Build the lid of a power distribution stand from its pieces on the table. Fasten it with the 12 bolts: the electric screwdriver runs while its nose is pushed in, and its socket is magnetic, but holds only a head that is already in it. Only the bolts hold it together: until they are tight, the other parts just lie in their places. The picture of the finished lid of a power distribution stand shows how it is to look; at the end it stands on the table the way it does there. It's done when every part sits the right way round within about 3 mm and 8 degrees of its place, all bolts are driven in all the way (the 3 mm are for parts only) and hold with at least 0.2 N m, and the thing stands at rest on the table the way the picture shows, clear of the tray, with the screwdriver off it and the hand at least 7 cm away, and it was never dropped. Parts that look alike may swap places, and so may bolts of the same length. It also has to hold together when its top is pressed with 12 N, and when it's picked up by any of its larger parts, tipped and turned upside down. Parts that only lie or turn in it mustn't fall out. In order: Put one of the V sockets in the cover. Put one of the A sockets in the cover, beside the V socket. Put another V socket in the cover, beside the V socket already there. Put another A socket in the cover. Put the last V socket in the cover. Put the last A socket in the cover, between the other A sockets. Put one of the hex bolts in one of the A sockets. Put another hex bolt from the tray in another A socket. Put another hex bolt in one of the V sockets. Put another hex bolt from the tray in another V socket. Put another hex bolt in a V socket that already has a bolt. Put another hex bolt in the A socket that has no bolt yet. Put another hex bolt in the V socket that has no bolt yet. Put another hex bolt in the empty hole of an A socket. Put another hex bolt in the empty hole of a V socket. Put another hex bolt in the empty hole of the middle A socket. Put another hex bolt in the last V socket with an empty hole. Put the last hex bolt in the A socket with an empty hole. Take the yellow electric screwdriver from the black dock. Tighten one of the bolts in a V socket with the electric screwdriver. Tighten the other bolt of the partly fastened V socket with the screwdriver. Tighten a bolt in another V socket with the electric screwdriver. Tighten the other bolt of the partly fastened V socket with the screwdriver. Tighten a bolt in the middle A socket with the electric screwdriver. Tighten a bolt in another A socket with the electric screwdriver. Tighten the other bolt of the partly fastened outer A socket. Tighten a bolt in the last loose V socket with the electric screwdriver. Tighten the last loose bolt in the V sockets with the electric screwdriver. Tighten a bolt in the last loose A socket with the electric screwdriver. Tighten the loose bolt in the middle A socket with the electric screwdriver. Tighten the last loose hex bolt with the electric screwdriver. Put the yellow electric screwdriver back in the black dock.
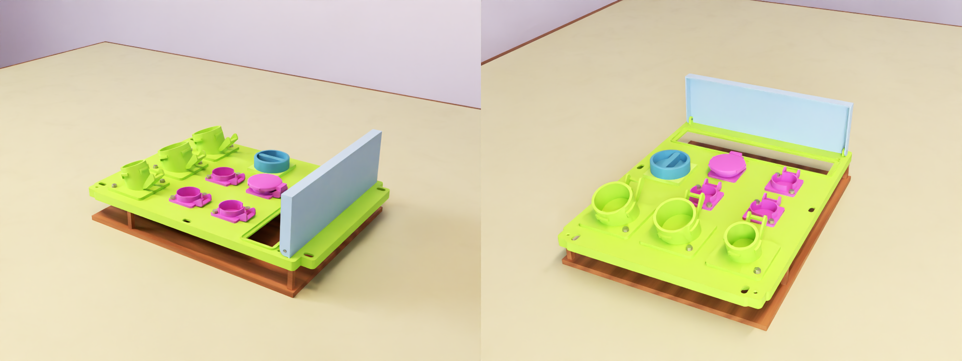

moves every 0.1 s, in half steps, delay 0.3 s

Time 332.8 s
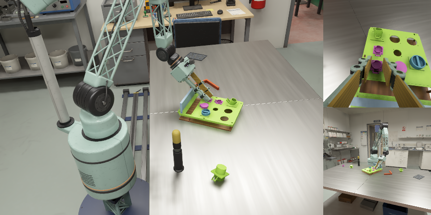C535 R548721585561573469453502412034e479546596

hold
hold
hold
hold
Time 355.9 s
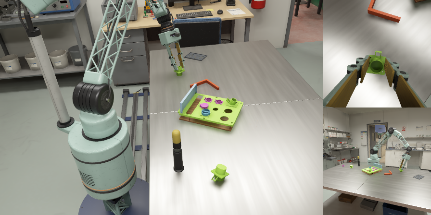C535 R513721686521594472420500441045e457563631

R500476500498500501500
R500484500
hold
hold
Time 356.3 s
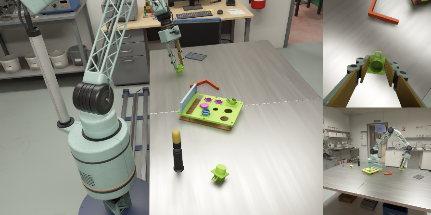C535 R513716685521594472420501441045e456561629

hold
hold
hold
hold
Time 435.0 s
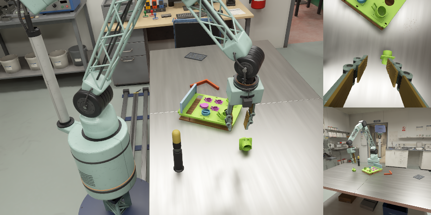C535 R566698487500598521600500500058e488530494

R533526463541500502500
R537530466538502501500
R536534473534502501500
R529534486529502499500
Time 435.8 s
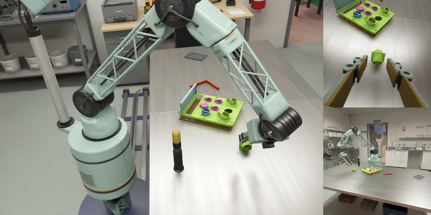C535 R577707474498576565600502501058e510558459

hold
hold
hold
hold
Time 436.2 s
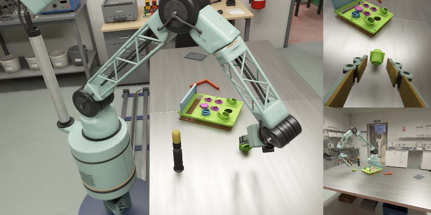C535 R578709475498575566600502500058e513561457

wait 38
R501504502
R500510504
R500520509
R499528512
R499536512
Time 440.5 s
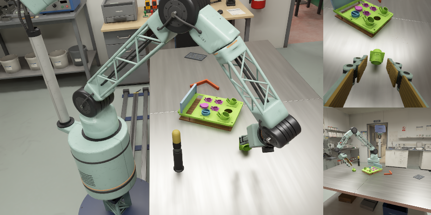C535 R578710475499575566600502500058e513561457

R499536512
R499534512
R500530513
R500530513
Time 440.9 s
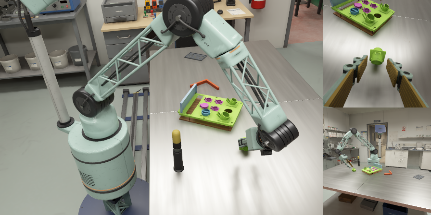C535 R578716478498575566600502501058e515564457

R499528512
R498526510
R500524509
R500520509
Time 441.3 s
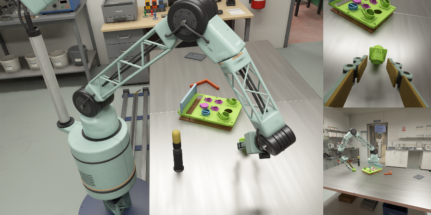C535 R578723480498575566600502501058e518567456

R499516507
R500510504
R501508502
R501506502
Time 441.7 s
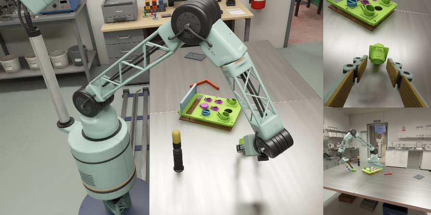C535 R577728482498575566600502501058e521570456

hold
R500500500
hold
hold
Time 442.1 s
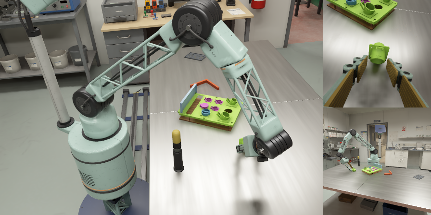C535 R578729483498575566600502500058e522571456

hold
hold
hold
hold
R500500500500500500478
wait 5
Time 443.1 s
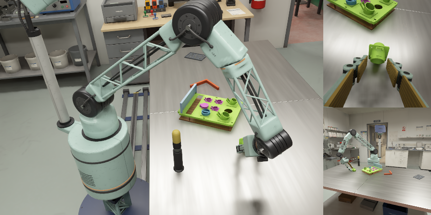C535 R577729483499575566600502500057e522571456

hold
R500496500
R500488500
R500478500
R498472501
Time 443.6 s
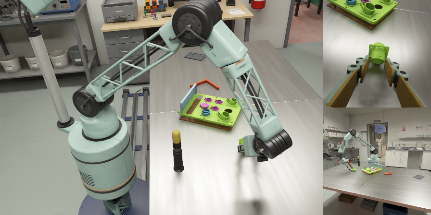C535 R577729483499575566600502500045e522571456

R498472501
R498478501
R500486500
hold
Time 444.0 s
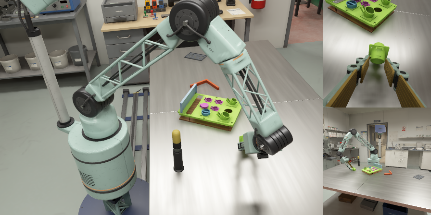C535 R577725483499575566600502500045e520568457

hold
hold
hold
hold
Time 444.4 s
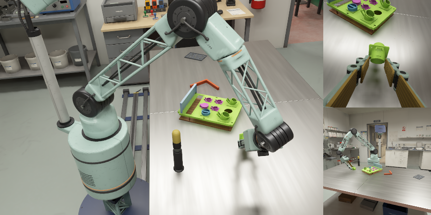C535 R577722483498575566600502500045e518566458

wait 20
R503492501497498499500
R504478504494494496500
R510462515487490493500
R517450530481488489500
R520450546477484485500
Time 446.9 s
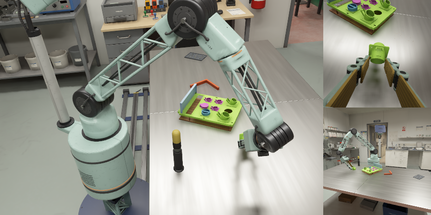C535 R577722483499575566600501501045e518566458

R518456554474482484500
R515464557473482482500
R512468556473482482500
R511472557473482482500
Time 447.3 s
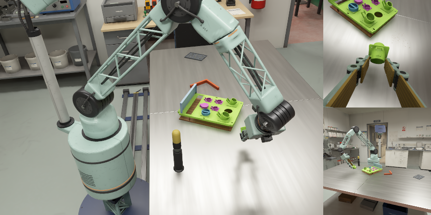C535 R580713488499583556599494510045e513556470

R506476557474482484500
R506480557472480485500
R503482556471480483500
R501482555473482482500
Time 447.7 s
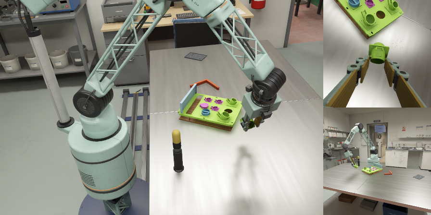C535 R583707500504592540596485525045e506544488

R496482555473482482500
R494484555473482482500
R494488555473480482500
R492486551474480484500
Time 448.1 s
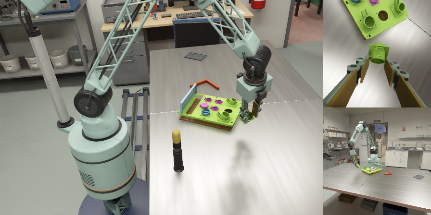C535 R584703512511597522589481541045e498535504

R492486551474482484500
R488488548475484486500
R486490545478484487500
R488492539481486489500
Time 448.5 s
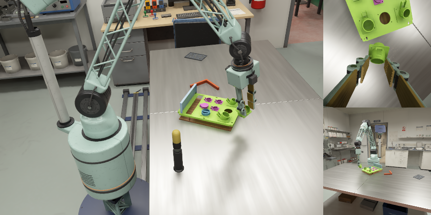C535 R583701522522597505580479557045e490529517

R487492538484488490500
R487494533485490492500
R486494531487490491500
R486496531487490491500
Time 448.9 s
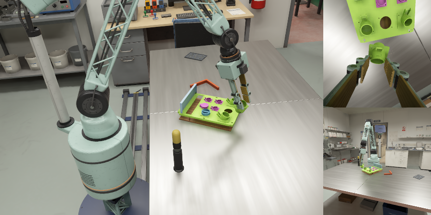C535 R580699531532594492570482569045e483526528

R484496535486490489500
R481498538484488490500
R480500541483488488500
R477504543481488489500
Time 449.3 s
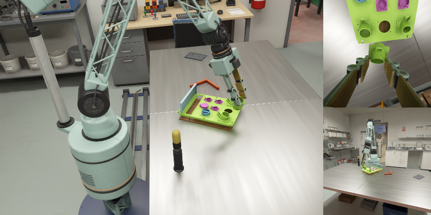C535 R578698538539591485564485575045e479525534

R472510547480486487500
R469522546480486487500
R474536537481488489500
R483542524487490491500
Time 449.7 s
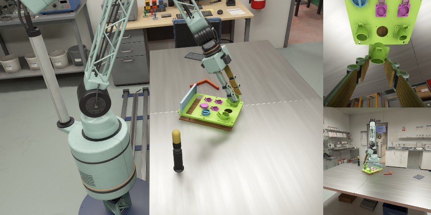C535 R574698546548585478556490582045e476525543

R492542511494494496500
R496534502
R499528498
R499518498
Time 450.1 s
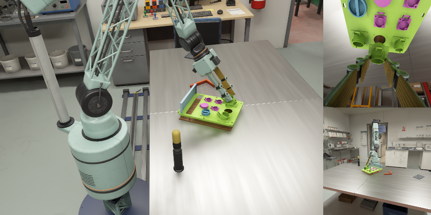C535 R569704554557577471548497588045e480529556

hold
R500502500
hold
hold
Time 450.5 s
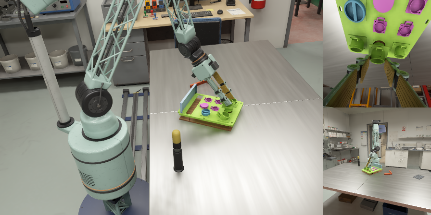C535 R568710554557577472547497588045e485533558

hold
hold
R500500500499500498500
hold
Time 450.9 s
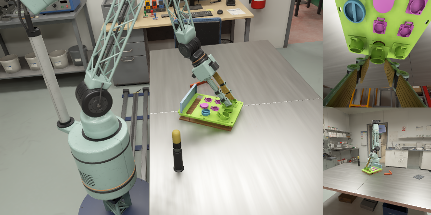C535 R568710554557577472547497588045e485533558

hold
hold
hold
hold
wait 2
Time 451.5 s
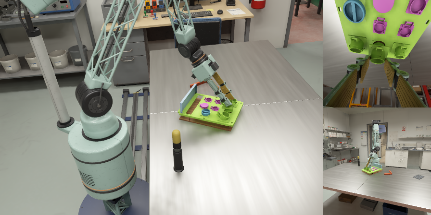C535 R568710554558576471547497588045e486533559

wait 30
R500502500
R500506500
R500506500
R498506501
hold
R498502501
R496500502
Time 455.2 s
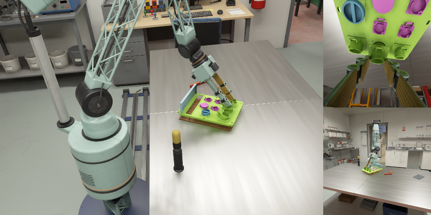C535 R568712554558576471547497588045e486533559

R496500502
hold
R500500500501500502500
R502500499502500504500
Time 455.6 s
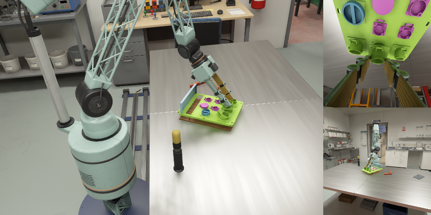C535 R568712555558576472547497588045e487534560

R504500498504500507500
R504502498504500509500
R505500497504500509500
R505502497504498509500
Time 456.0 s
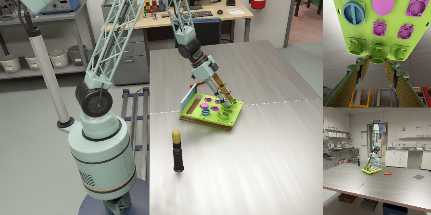C535 R568712554557577472547498588045e486534559

R505502497505498506500
R505502497505500506500
R504502496504500507500
R504504498504500507500
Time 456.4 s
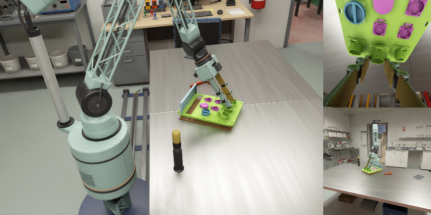C535 R569712554551582475547498588045e486532556

R504508498
R502508499
R500508500500500500500
R500508500
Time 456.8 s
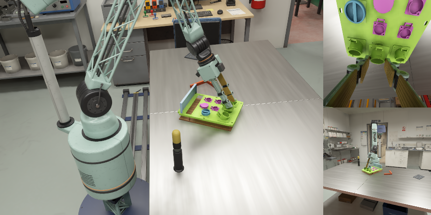C535 R570713554548585477547497588045e487532553

R500508500
R500508500
R500506500
R500508500
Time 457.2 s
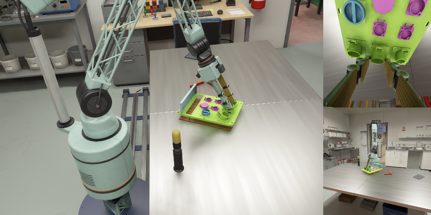C535 R570715553547585477547498588045e489533553

R500508500
R500508500
R502510499
R500508500
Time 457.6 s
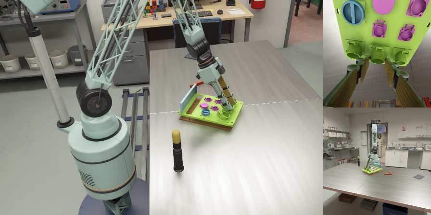C535 R570717553547585477547498588045e490534554

R500506500
R500504500
hold
hold
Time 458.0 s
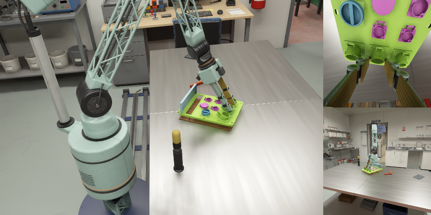C535 R570718553547585477547498588045e492535555

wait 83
R499502498500500500514
R499502498500500500506
hold
R502502499
hold
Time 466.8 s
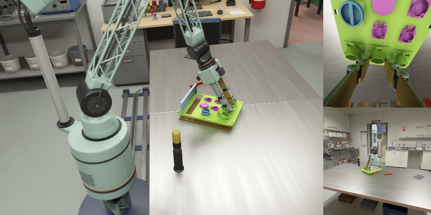C535 R570719553548585477547497588045e492535555

R500500500
R498498501
R496490502
R496482504
R494470505
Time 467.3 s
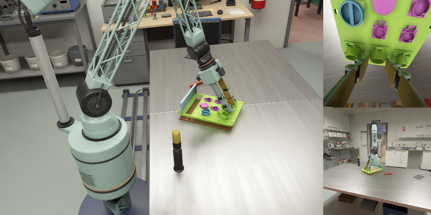C535 R570719553547585477547497588051e492536555

R491464513501502502460
R486466540505502506500
R486476567507504510500
R487488582510506511500
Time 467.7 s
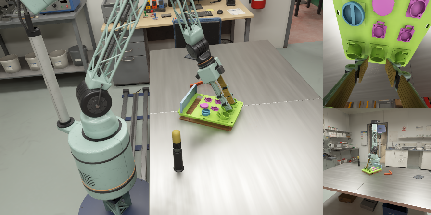C535 R569716554548585477547497588051e489533554

R486492585511506513500
R485494583513504513500
R484494588516504514500
R483496591517506516500
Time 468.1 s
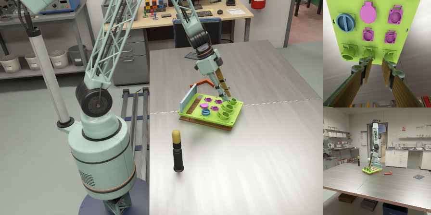C535 R566710566543588479550496587023e482530556

R484498597518506518500
R484500602521508519500
R484500606522508518500
R482502607523508520500
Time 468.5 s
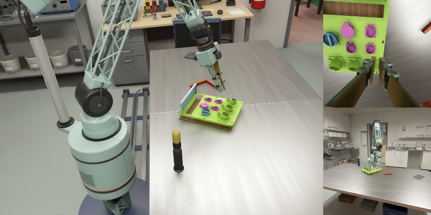C535 R563708584534593485554494584011e481531561

R484502606524508522500
R482504607525510523500
R480506608526510525500
R480510608528510524500
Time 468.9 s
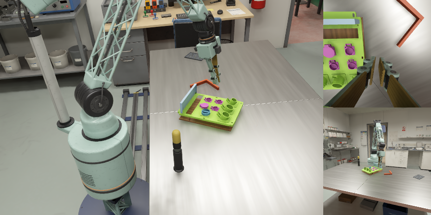C535 R559708605522598495561491579011e482533567

R482508607528510524500
R483508609528510524500
R484508611528510524500
R480508613530510525500
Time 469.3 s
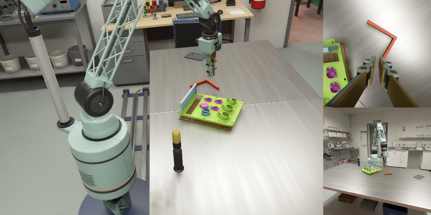C535 R555708628507599508568489572011e487538573

R480508613530510525500
R481508610529512523500
R483510609528512524500
R484512608529512523500
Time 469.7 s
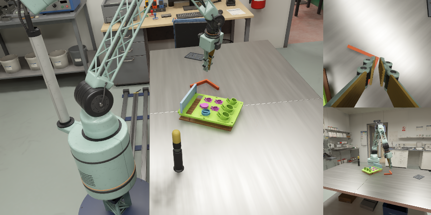C535 R552709651492597524575490565011e493546579

R484514608529512523500
R482514607529512523500
R482514607527512522500
R483518605527512522500
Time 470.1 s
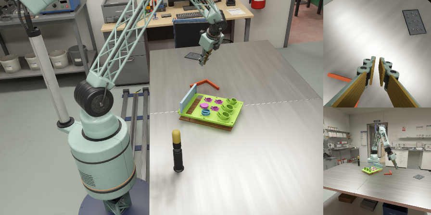C535 R548711674480589540582493557011e500555587

R482520603526512521500
R484520606526512521500
R481516610525510519500
R482518607525510519500
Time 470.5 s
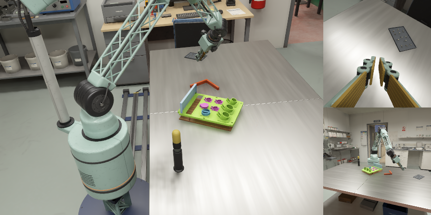C535 R544713696471578555586497550011e506566596

R480518604522510518500
R483522605521512516500
R483526605521512514500
R487532596518510513500
